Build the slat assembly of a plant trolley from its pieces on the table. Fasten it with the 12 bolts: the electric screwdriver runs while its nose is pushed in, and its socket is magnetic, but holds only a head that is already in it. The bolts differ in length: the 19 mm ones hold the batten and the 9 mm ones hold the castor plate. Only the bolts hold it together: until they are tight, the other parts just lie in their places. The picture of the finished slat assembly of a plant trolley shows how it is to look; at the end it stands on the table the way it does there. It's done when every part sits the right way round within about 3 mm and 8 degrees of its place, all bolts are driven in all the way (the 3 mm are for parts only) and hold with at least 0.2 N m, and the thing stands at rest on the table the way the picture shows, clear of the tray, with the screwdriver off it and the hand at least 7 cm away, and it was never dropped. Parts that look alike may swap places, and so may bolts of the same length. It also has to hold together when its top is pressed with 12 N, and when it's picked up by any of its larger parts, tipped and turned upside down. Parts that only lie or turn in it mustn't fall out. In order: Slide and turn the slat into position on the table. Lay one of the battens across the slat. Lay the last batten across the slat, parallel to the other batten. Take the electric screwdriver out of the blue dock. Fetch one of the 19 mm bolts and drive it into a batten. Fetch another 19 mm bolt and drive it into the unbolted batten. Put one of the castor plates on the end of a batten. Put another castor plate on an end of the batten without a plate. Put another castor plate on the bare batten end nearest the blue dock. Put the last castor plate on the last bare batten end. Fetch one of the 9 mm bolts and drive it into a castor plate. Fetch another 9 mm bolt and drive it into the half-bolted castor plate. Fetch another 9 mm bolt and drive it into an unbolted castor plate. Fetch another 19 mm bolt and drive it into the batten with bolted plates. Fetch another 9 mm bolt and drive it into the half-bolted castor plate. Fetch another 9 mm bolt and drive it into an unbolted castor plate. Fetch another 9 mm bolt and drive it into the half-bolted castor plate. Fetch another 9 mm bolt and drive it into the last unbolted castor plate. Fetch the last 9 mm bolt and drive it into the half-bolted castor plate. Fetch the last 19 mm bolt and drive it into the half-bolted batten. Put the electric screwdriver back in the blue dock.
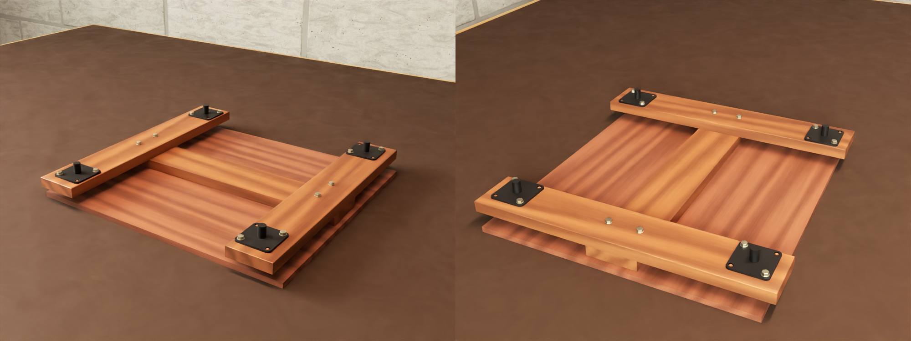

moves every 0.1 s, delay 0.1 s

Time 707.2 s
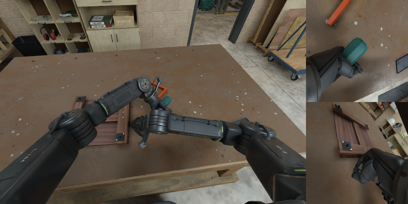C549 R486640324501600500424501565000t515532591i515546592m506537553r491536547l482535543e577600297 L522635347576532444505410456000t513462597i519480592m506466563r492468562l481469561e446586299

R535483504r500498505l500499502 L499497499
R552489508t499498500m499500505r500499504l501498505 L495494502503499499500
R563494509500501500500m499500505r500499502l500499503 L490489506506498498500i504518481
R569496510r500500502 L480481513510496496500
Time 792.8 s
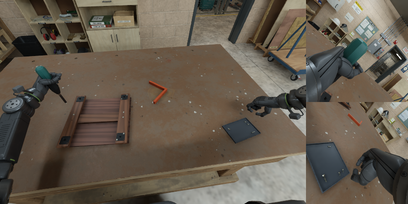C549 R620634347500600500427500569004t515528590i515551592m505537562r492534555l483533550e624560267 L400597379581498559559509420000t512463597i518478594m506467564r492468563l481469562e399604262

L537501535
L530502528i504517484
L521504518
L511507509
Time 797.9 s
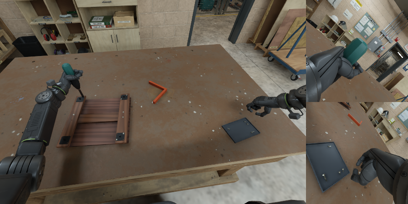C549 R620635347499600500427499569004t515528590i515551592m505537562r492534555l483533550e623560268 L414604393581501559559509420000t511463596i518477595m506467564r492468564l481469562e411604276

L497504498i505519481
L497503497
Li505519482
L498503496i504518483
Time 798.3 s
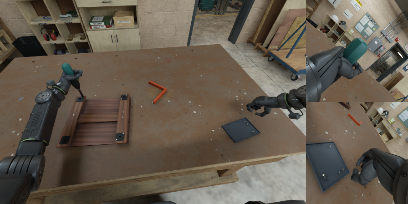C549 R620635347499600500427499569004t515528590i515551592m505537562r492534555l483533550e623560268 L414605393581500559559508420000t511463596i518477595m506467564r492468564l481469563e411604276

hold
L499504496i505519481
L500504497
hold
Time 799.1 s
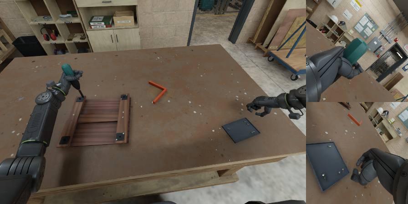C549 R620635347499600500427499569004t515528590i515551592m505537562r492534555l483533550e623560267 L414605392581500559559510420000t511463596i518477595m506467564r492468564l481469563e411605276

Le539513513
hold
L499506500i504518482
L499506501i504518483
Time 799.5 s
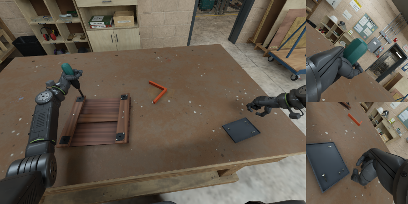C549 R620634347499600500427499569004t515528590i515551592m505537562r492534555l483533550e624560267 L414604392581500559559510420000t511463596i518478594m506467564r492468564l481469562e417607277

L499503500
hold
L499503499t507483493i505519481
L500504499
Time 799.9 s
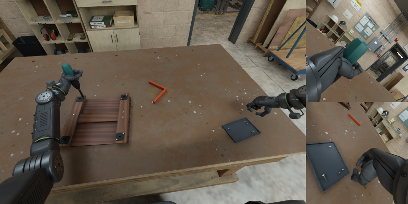C549 R620634347499600500427499569004t515528590i515551592m505537562r492534555l483533550e624560267 L414605393581500559559509420000t511463596i518477595m506467564r492468564l481469562e421607279

hold
L500504499i504518482
Li504518483
hold
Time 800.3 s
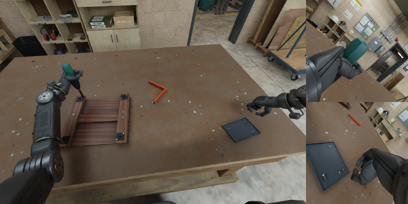C549 R620634347499600500427499569004t515528590i515551592m505537562r492534555l483533550e623560267 L414605393580501559559509420000t511463596i518478594m506467564r492468564l481469562e421607279

L499504498
Li505519481
hold
hold
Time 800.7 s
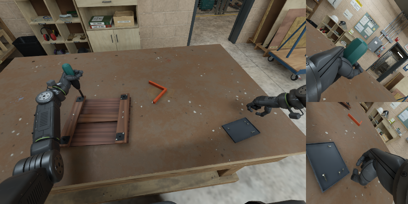C549 R620634347499600500427499569004t515528590i515551592m505537562r492534555l483533550e623560267 L414605393581501559559509420000t511463596i518477595m506467564r492468564l481469562e421607279

Li504518482e508501503
L499505499i504518483
hold
hold
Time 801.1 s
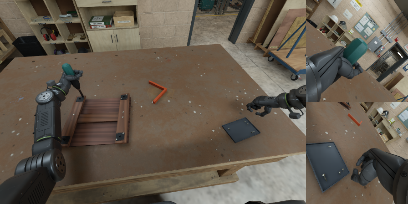C549 R620634347499600500427499569004t515528590i515551592m505537562r492534555l483533550e623560268 L414605393581501559559509420000t511463596i518477595m506467564r492468564l481469562e422607280

Li505519481
hold
hold
Li504518482
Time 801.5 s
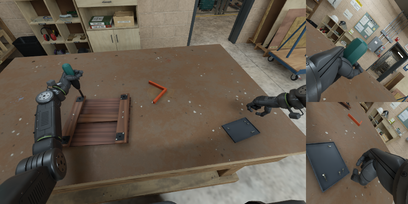C549 R620634347499600500427499569004t515528590i515551592m505537562r492534555l483533550e623560268 L414605393581501559559509420000t511463596i518478594m506467564r492468564l481469562e422607280

L499504498i504518483
hold
hold
Li505519481
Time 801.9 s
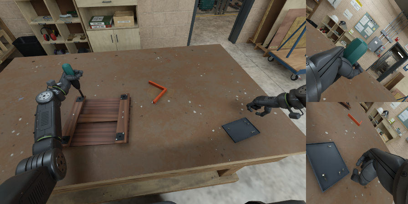C549 R620634347499600500427499569004t515528590i515551592m505537562r492534555l483533550e623560268 L414605393581501559559509420000t511463596i518477595m506467564r492468564l481469562e422607280

hold
hold
Li504518482
Li504518483
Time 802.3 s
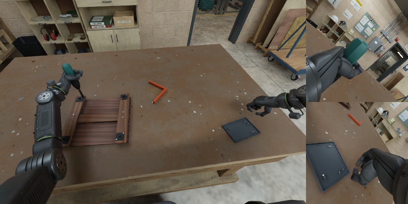C549 R620634347499600500427499569004t515528590i515551592m505537562r492534555l483533550e623560267 L414605393581501559559509420000t511463596i518478594m506467564r492468564l481469562e422607280

hold
hold
Li505519481
hold
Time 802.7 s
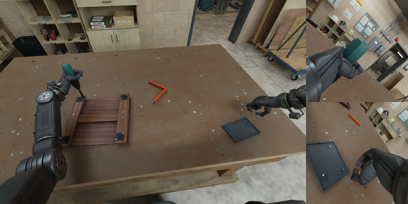C549 R620634347499600500427499569004t515528590i515551592m505537562r492534555l483533550e623560268 L414605393581501559559509420000t511463596i518477595m506467564r492468564l481469562e422607280

Rt500501500i500499500
R496500499500503499500t500505500i500495500 Li504518482
R492500497500506499500 Li504518483
R487501495500512499500i501495500
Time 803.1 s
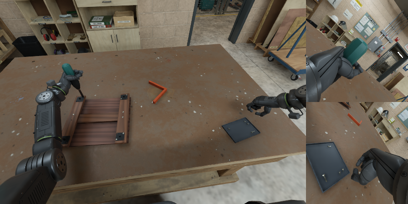C549 R620634347500600500428500570000t515530590i515549592m505537562r492534555l483533550e623560267 L414605393581501559559509420000t511463596i518478594m506467564r492468564l481469562e422607280

R481502492500517500500t500503500i501495500
R477503491499521502500t500503500i501495499 Li504519481
R474505489499523505500t500503500
R474506489498523508500t500504500
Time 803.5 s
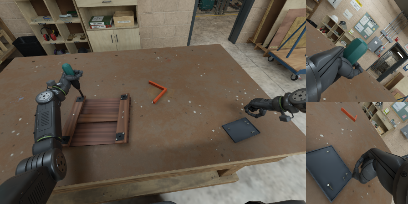C549 R614636345500600499442500582000t515533591i516544592m505537562r492534555l483533550e625558262 L414605393581501559559509420000t511463596i518477595m506467564r492468564l481469562e422607280

R474508488498523510500t500502498i500497498
R475509487498524506500t501504497i501494497m500500498r500500498l500500498 Li504518482
R474511487499524501500t501506496i501492496m500500497 Lt507482493i504518483
R473511488499523496500r500500497
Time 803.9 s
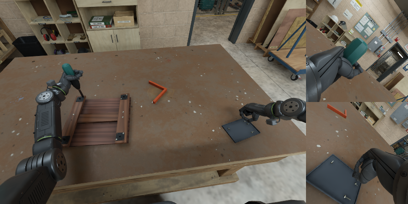C549 R607639342492600498465499594000t515534590i516543591m505537561r492534554l482533549e626558258 L414605393581501559559509420000t511463596i518478594m506467564r492468564l481469562e422607280

R472510489501522493500m500500497l500500498
R473510491501522493500i499494496m500500497r500500498 Li505519481
R473511491502524494500t501507496r500500498l501500498
R474511492502524497500m500500497r500500498l501501498
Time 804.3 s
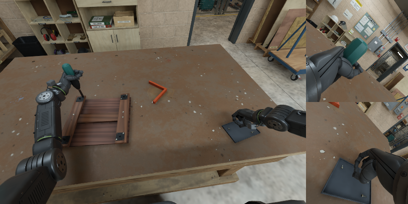C549 R599643338498600498488502599000t514535590i518542591m505537557r492534552l482533547e627558257 L414605393581501559559509420000t511463597i518477595m506467564r492468564l481469562e422607280

R476510492502522498500r500500498 Li504518482
R481510494502517500500t502507497m500500498r500500498l500500498 Li504518483
R487513496m500500498r500500498l500500498
R494514498501506500500r500501498 Lt508482492
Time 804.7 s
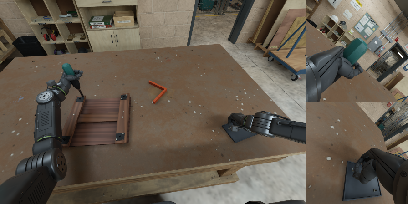C549 R592646336500600500511500599000t513535590i516542592m505537555r492534549l483533544e626560260 L414605393581501559559509420000t511463597i518477595m506467564r492468564l481469562e422607280

R500513498m500501498l500501499 Li505519481
R504508498
R506503498r500501499
R506497498l500501500 Li504518483
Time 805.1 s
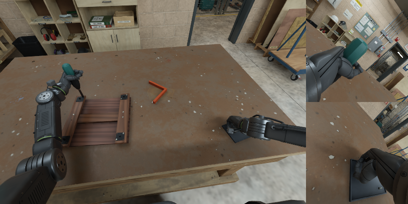C549 R592650335500600500514500599000t513535590i516542592m505538553r492534548l482534543e625561262 L414605393581501559559509420000t511463596i518478594m506467564r492468564l481469562e422607280

R505491499500501500500
R504489500500505500500r499501499
R504490500500510500500 Li504519481
R505493500500516500500
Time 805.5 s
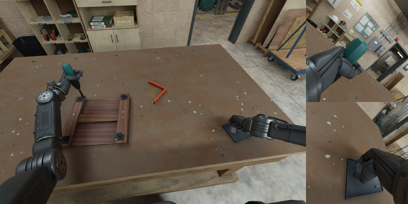C549 R594648335500600500517500599000t513535590i516542592m505538553r492535547l482535543e625560261 L414605393581501559559509420000t511463596i518477595m506467564r492468564l481469562e422607280

R506494500500521500500
R506494500500523500500t502505497i501495496m500500501r500500501 Li504518482
R507494499500524499500t502500499i500501498m500499504r500500503l501499503 Li504518483
R506495499500521499500t501495500i499507500m500498507r500498507l500499503
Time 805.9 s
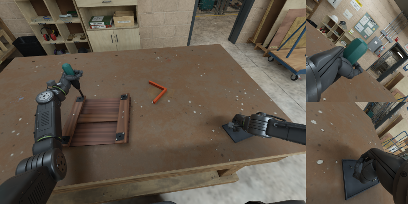C549 R596646335499600500538500593000t514535590i517542591m505538553r491536547l482535543e625560261 L414605393581501559559509420000t511463596i518478594m506467564r492468564l481469562e422607280

R504496499500516499500t501493501i498509501m500500506r500499505l500499504
R502497499500511500500i499507501m500500505 Li505519481
Ri499504500m500500504r500500502
Rt500498500l500500501
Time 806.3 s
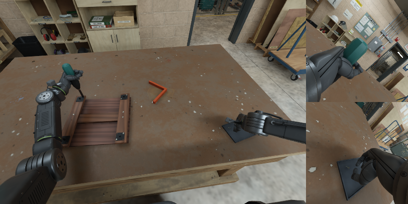C549 R598645335500600500553500585003t515529591i516551592m505537560r491534553l482534547e625561263 L414605393581501559559509420000t511463596i518477595m506467564r492468564l481469562e422607280

Rr500500502l500500501 Li504518482
R499499500l500500501 Li504518483
Rr500500501l500500501
Rl501499502
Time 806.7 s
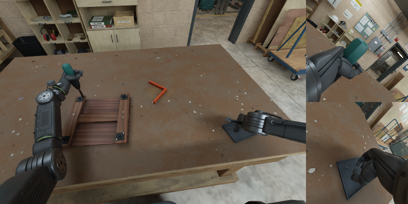C549 R598645335499600500554500584004t515527590i515552591m505536563r491534555l482534548e625561263 L414605393581501559559509420000t511463596i518477595m506467564r492468564l481469562e422607280

Lt508482493i505519481
hold
hold
Li504518482
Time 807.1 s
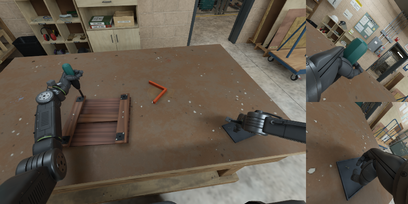C549 R598645335499600500554500584004t515527590i515552591m505536563r491534555l483533550e625561263 L414605393581501559559509420000t511463597i518478594m506467564r492468564l481469562e422607280

Li504518483
hold
hold
Li504519481
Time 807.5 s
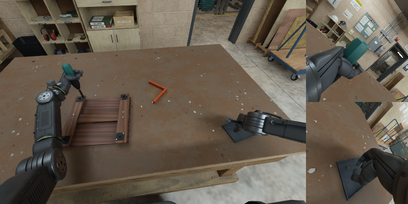C549 R598645335499600500554500584004t515527590i515552591m505536563r491534555l483533550e625561263 L414605393581501559559509420000t511463597i518477595m506467564r492468564l481469562e422607280

R496501501500499500500
R492505503500497500500e497501510
R489509505500496500500 Li504518482
R488511506500495499500 Li504518483
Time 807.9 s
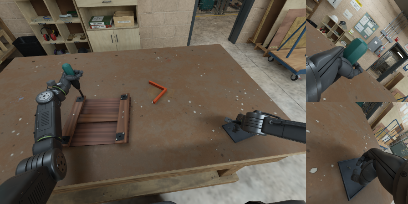C549 R597646335499600500553500585004t515527590i515552591m505536563r491534555l483533550e625561264 L414605393581501559559509420000t511463597i518478594m506467564r492468564l481469562e422607280

R490512504
R493512502
R495509500500499500500 Li504519481
hold
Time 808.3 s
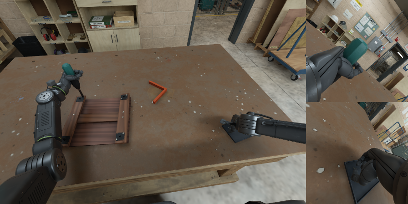C549 R595650337500600500550500587004t515527590i515552591m505536563r491534555l483533550e623563268 L414605393581501559559509420000t511463597i518477595m506467564r492468564l481469562e422607280

hold
R499500500 Li504518482
Li504518483
hold
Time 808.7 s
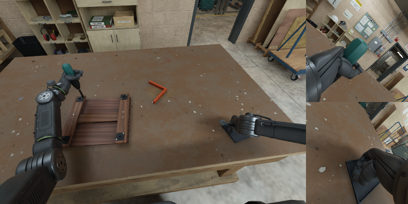C549 R594651337500600500550500587004t515527590i515552591m505536563r491534555l483533550e623563269 L414605393581501559559509420000t511463597i518478594m506467564r492468564l481469562e422607280

Lt508481492
hold
R499500499 Li504519481
hold
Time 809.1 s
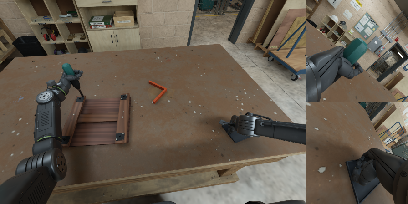C549 R594651337500600500550500587004t515527590i515552591m505536563r491534555l483533550e623563269 L414605393581501559559509420000t511463597i518477595m506467564r492468564l481469562e422607280

Li504518482
hold
R499500500 Li504518483
Li504517484
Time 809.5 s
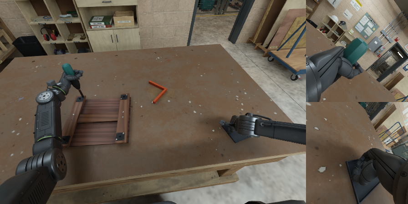C549 R594651337500600500550500587004t515527590i515551591m505536563r491534555l483533550e623563269 L414605393581501559559509420000t511463597i518478594m506467564r492468564l481469562e422607280

Rt500503499i500498499m500500499l500500499
Rt501505498i501495498m500500497r500500497l500500498 Li504519482
Rt501506498
R499500500m500500497l500500498
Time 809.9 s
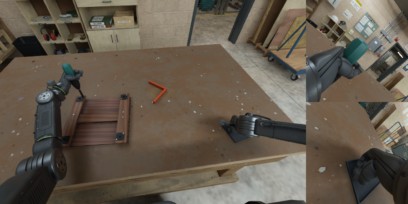C549 R594651337500600500550500587000t515530589i516549590m505536561r491534554l482533549e623563269 L414605393581501559559509420000t511463597i518477595m506467564r492468564l481469562e422607280

Rt500503499i500497500m500500497r500500498l501500498
Rt499498502i499501502m500500503r500500503l500500502
R499500499t499498501i499500501m500500503r500500503
Rt500502500i500498500m500501501r500500501l500500501
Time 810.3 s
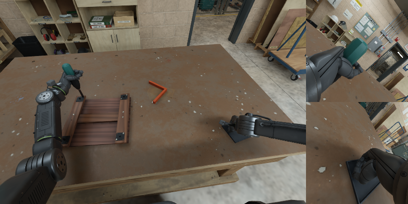C549 R594652337500600500550500587000t515533589i516546590m505536560r491534553l483533548e623563269 L414605393581501559559509420000t511463597i518477595m506467564r492468564l481469562e422607280

Rt500499501i500502502m500501501r500500501l500500501
Rt500502501i500499502 L499505499
Rt500499501i500502501m500500502 Li504518483
R499501500t500502499i500499500
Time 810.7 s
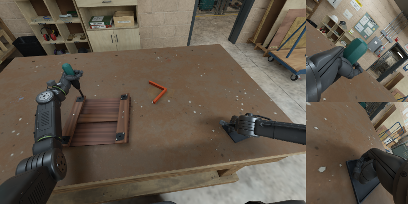C549 R594651337500600500550500587000t515533590i516546591m505537561r491534555l482533550e623563269 L414605393581501559559509420000t511463597i518478594m506467564r492468564l481469562e422607280

R499501500t500504498i500497498m500500498r500500497l500500498
Ri500496499
Rm500500497
Rm500500497r500500498l501500498
